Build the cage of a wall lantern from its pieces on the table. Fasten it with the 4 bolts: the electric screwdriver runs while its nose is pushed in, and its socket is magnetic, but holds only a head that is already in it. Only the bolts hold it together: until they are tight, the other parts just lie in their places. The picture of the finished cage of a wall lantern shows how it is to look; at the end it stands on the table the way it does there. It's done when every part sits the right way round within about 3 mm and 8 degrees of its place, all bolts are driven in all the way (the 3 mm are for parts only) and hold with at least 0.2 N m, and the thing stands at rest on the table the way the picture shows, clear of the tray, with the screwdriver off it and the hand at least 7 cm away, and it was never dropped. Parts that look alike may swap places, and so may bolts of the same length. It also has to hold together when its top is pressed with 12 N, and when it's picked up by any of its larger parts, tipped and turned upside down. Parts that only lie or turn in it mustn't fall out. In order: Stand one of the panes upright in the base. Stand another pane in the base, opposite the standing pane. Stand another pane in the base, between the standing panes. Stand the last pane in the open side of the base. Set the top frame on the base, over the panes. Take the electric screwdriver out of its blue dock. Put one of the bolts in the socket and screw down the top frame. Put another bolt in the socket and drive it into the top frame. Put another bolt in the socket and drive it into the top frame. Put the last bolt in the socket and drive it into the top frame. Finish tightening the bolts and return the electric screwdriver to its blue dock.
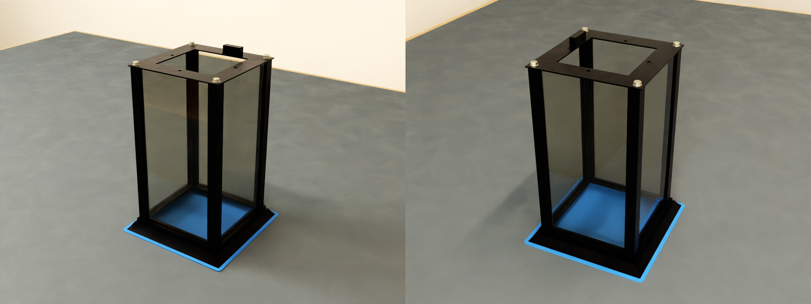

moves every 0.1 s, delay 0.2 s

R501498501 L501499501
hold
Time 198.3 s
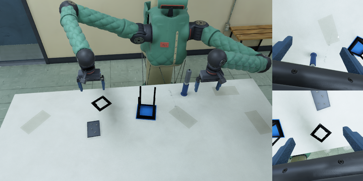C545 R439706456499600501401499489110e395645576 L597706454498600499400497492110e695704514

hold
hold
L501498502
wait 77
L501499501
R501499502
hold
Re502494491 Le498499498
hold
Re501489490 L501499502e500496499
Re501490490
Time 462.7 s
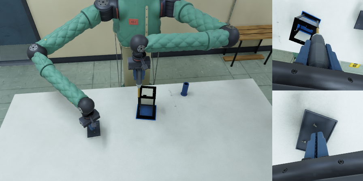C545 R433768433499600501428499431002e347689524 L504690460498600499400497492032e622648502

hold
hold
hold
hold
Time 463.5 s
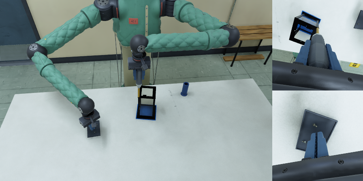C545 R433768433499600501428499431002e347688524 L504690460497600499400497492032e622648502

hold
hold
hold
hold
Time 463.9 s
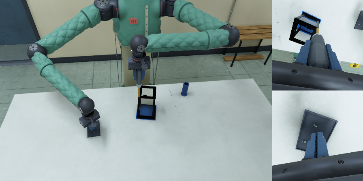C545 R433768433499600501428499431002e347688524 L504690460498600498400498492032e622647502

hold
hold
hold
hold
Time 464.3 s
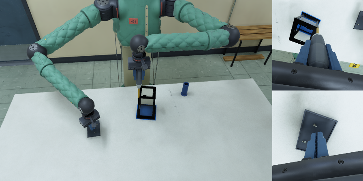C545 R433768433499600501428499431002e347688524 L504690460497600498400497492032e623648502

hold
hold
hold
hold
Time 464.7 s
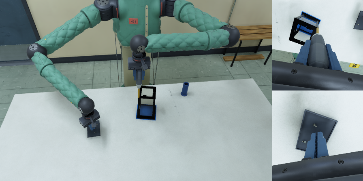C545 R433768433499600501428499431002e347688524 L504690460497600498400497492032e623648502

hold
hold
hold
hold
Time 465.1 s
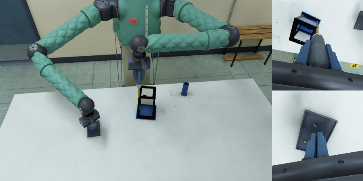C545 R433768433499600501428499431002e347688524 L504690460497600498400497492032e623648502

hold
hold
hold
hold
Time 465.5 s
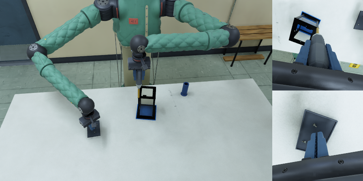C545 R433768433499600501428499431002e347688524 L504690460497600498400497492032e623648502

hold
hold
hold
hold
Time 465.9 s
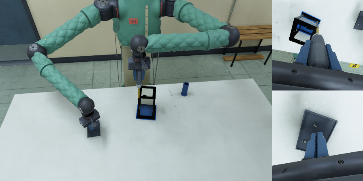C545 R433768433499600501428499431002e347688524 L504691460497600498400497492032e623648502

hold
hold
hold
hold
